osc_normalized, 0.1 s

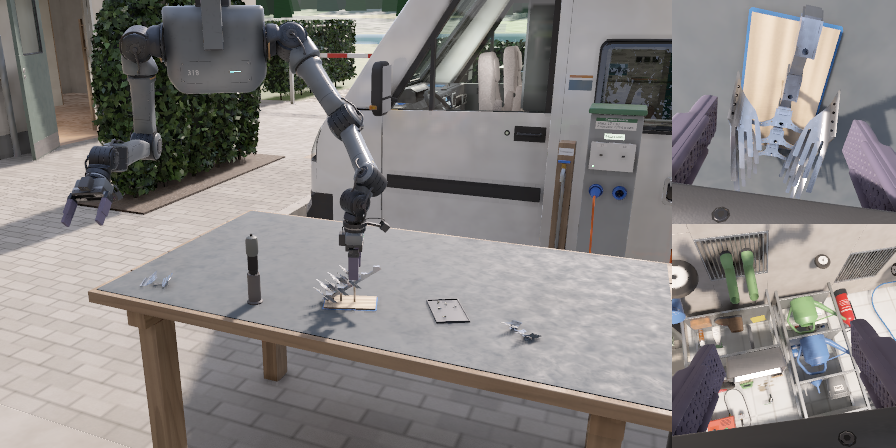R 504 -354 304, 73 -18 -67, 31 95 9, 94. L 489 398 111, -1 0 -100, 98 -20 -1, 94. Base. Camera 2205 169 820, -95 10 -31, 11 99 -1

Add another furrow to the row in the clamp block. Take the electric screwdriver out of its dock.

[-0.016, 0.066, -0.041, -0.098, 0.058, 0.126, -1.00, 0.013, 0.002, 0.018, -0.004, 0.002, 0.040, -0.49, 0.000, 0.000, 0.000]
